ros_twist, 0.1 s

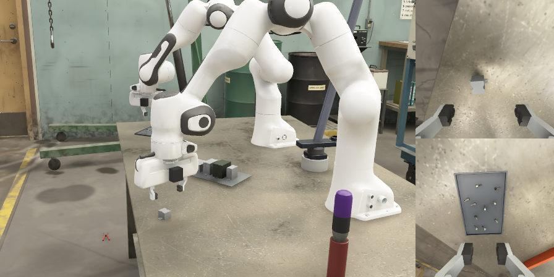R 560 -617 855, -1 0 -100, -77 63 1, 30. L 614 307 838, 0 0 -100, -89 -46 0, 80. Camera 793 1525 1346, -23 -93 -27, -97 23 1

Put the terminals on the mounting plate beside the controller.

right_twist: {linear: {x: 0.004, y: 0.005, z: 0.000}, angular: {x: 0.00, y: 0.00, z: 0.00}}
right_gripper: {position: 0.030}
left_twist: {linear: {x: 0.016, y: 0.026, z: -0.016}, angular: {x: 0.00, y: 0.01, z: 0.18}}
left_gripper: {position: 0.080}
